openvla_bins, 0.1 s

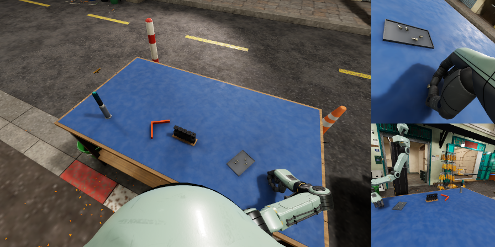R 465 331 868, -14 61 78, -7 -79 61, 0, tips 23 48 128, 26 64 131, 8 54 76, -13 52 67. Base. Camera 890, 0 -61 -79

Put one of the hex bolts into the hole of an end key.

128 128 128 128 128 128 0 128 128 128 128 128 128 128 128 128 128 128 128 128 128 128
